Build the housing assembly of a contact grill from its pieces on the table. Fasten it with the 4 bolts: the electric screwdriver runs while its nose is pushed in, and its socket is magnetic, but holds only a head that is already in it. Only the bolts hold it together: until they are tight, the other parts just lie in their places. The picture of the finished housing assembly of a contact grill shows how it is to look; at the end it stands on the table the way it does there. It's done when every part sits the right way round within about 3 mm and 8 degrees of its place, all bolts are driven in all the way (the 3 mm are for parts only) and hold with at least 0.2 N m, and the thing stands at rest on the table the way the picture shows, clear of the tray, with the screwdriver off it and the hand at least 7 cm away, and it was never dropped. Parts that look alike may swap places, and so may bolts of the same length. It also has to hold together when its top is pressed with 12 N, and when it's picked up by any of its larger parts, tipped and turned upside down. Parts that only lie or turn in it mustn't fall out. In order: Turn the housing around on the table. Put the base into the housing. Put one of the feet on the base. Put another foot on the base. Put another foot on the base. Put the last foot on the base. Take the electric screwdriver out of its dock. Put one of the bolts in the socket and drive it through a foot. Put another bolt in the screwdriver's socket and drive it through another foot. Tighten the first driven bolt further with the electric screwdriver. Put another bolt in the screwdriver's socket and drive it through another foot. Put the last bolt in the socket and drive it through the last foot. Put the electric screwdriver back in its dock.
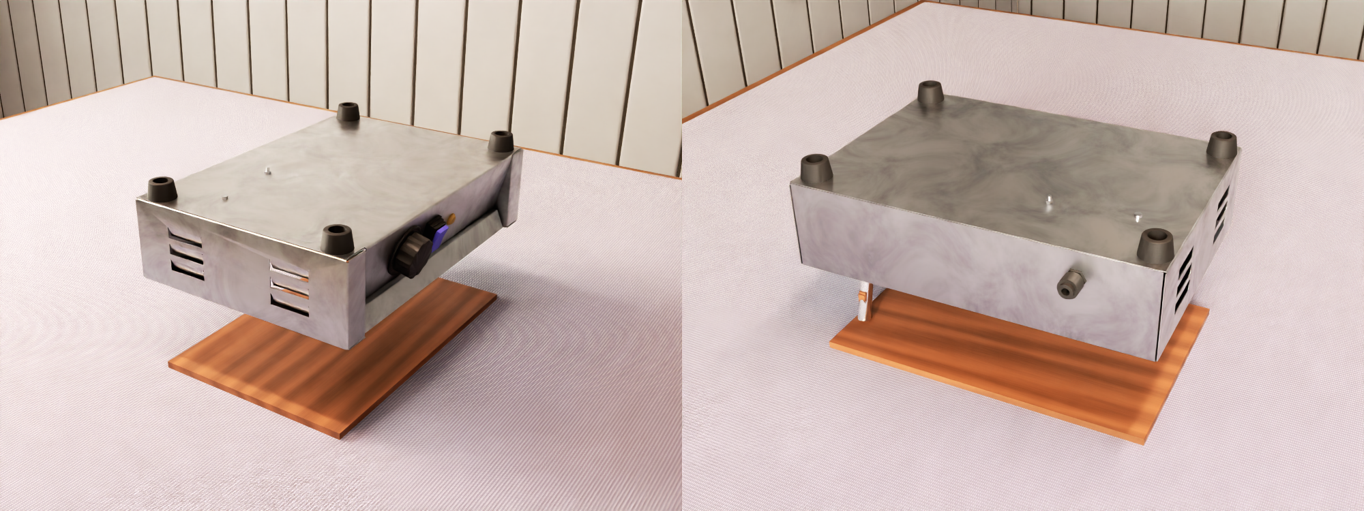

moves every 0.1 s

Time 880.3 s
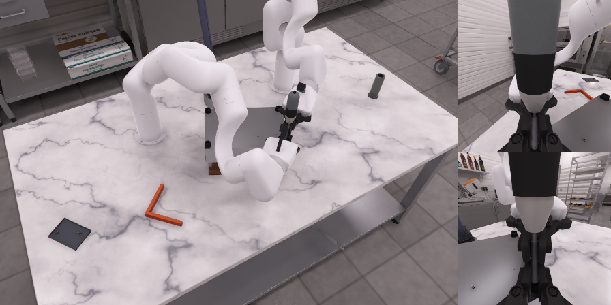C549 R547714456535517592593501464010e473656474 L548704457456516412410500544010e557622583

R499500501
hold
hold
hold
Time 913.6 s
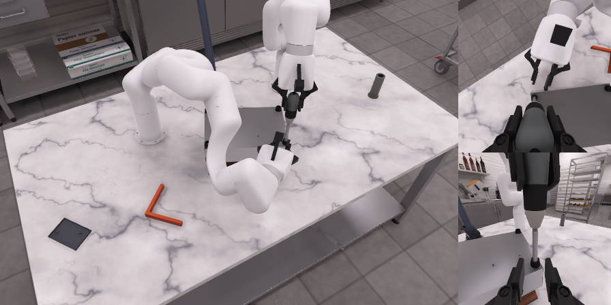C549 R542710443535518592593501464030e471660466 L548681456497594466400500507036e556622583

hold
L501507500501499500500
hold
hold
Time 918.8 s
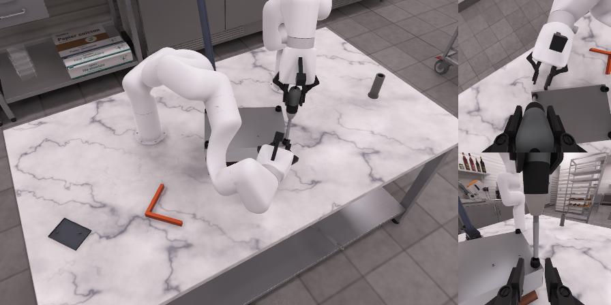C549 R542710443535518592593501464030e471660466 L548676456498594467400500506036e556622583

hold
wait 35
R499500500 L500497500
R496499498498502501500 L500492500
R491497495496504502500 L499488500
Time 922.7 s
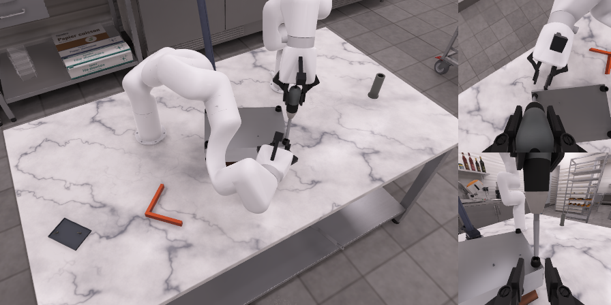C549 R541710443536519591593501463030e471659467 L548674456498594467400500506036e556622583

R483496491493506503500 L497488501500498500500
R475498488491508505500 L493490503500497500500
R467495485489510506500 L486486506500495500500
R461495483488511507483e483470523 L480481509500493500500
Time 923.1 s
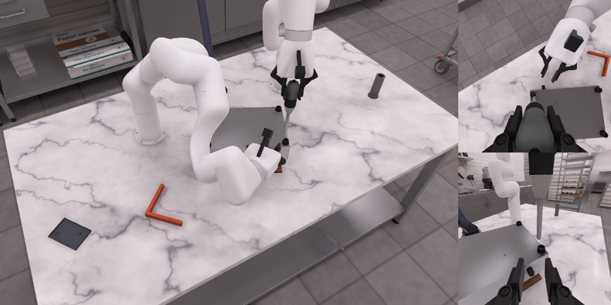C549 R532708438545532584588501453030e466648473 L545670457500594467400500501036e555622584

R458497484488512507500 L475480510500491500500
R457500486488511508500 L473481511500489500500
R454502485488511509500e478475523 L469484513500489500500
R453503485489511510500 L469489513500490500500
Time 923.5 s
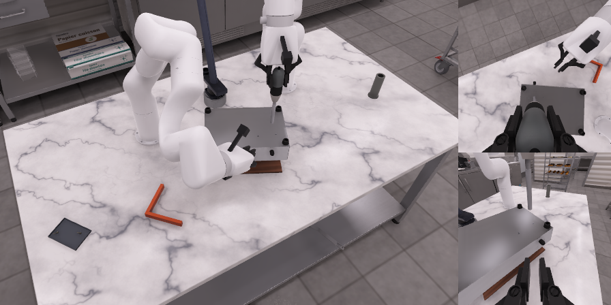C549 R513708431553551568578501438014e457636483 L533662462505594467401500486036e553622585

R453502485490511510500 L475496511500491500500
R450501483490511510500e472481518 L480499508500492500500
R451502486491511510500 L488501505500495500500
R452503487491510511500e470485518 L494502502500497501500
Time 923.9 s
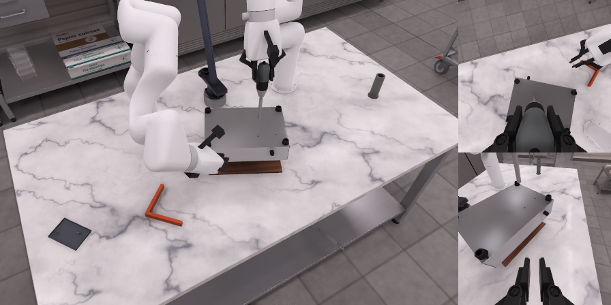C549 R492709424555566550566501425013e444628490 L524661465509594467403500475036e552622585

R452504485492510511500 L498501501
R454506486493510511500e494496516 L499499501500500500500
R452507485493511511500
R454507487493510511500
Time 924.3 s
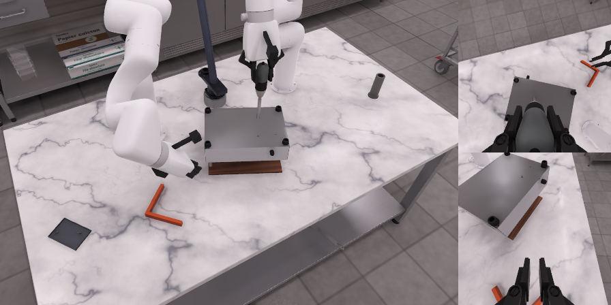C549 R471711418551579533554501416013e440625497 L524662465508594468404500474036e552622586

R450508486493511512500
R451508486494510513500 L500499500
R449509485495510513500
R449510485495510512500
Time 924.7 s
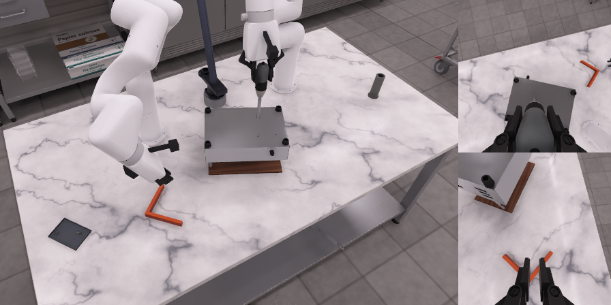C549 R452714412542589520541501409013e447628499 L524662465508594468404500474036e552622586

R448513485495511512500
R450514486496511513500
R451514487497511513500
R452514487497511514500
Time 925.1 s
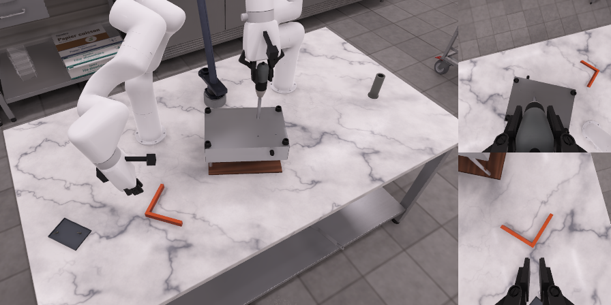C549 R427720405525596507524501403013e449629495 L524662465508594467404500474036e552622586

R452517487497511514500
R452520488498511514500e508508480
R451520490498512514500
R455519490499512514500
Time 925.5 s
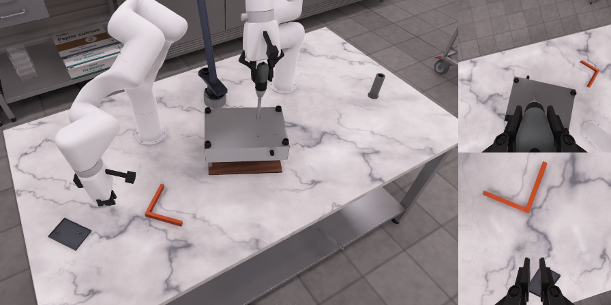C549 R407728400507600502507501400013e451632487 L524662465508594467404500474036e552622586

R455522489499512515500e512516471
R457525488500511515500
R461527490501511514500
R463527491501511513500e512527466
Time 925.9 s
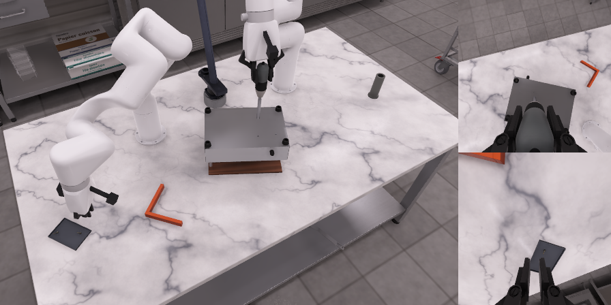C549 R388738395486599503489502401013e455639473 L524662465508594467404500474036e552622586

R470527492501510512500
R474526494501509511500
R481522495501507509500
R488518497501505507500
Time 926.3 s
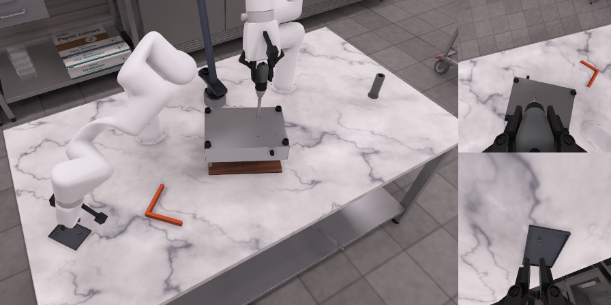C549 R376748393472596508476501403013e459651461 L524662465508594467404500474036e552622586

R493512498501504505500
R496507498500502503500
R499503498
R500502500500500501500
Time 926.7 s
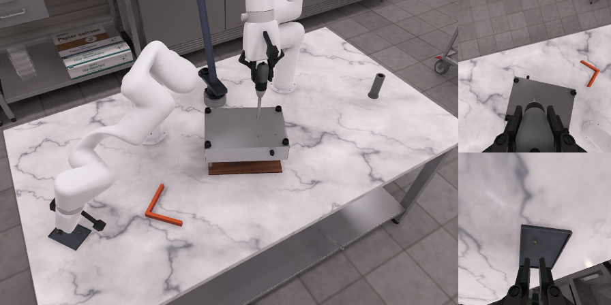C549 R374751392467594510473500404013e460654458 L524662465508594468404500474036e552622586

R500501501
R501500500500500500500
hold
R500500500
R500500500
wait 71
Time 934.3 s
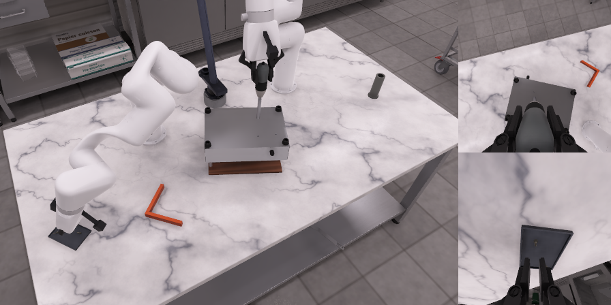C549 R374752392467594510472500404013e460655458 L524662465508594468404500474036e552622586

R500502500500501500500
R501504499500502500500
R502506499
R502505499
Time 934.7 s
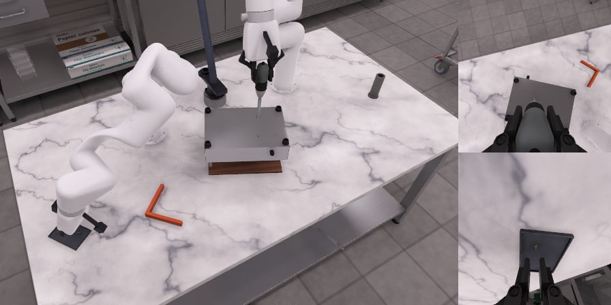C549 R375754392467594511471501404013e460656458 L524662465508594468404500474036e552622586

R500505500e502505498
R500505499
R500505499
R500504499
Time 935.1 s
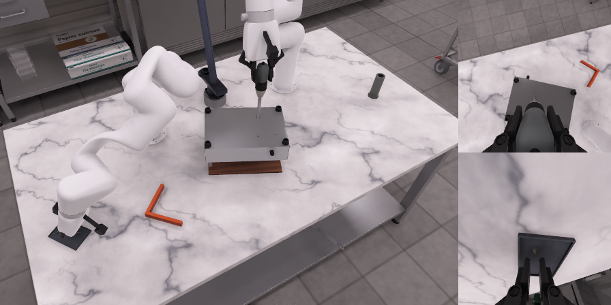C549 R375756391467594511471500404013e460657456 L524662465508594468404500474036e552622586

R501505500
R502505500
R501504500
R500503500
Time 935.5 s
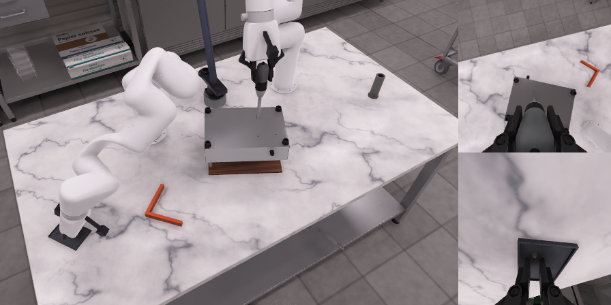C549 R375758391467594511471500404013e461658456 L524662465508594468404500474036e552622586

R499502500
R499501500
R499501500
R500502500
R500502500
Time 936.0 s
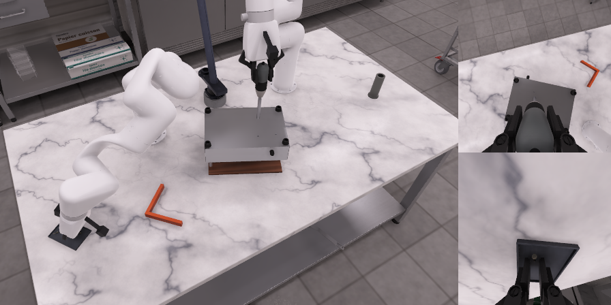C549 R375758391467594510471500404013e460658456 L524662465508594468404500474036e552622586

R500500500
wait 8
R500501500
R500502500
R500502500500500500487
hold
hold
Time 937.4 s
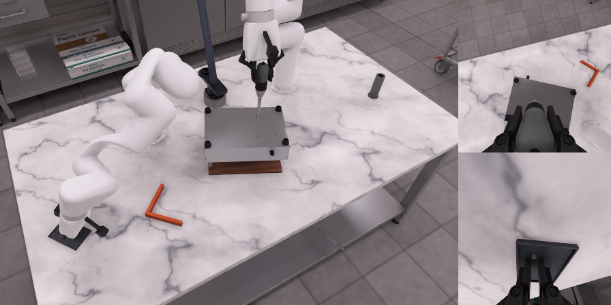C549 R375758391467594510471500404011e460658455 L524662465508594468404500474036e552622586

hold
hold
hold
hold
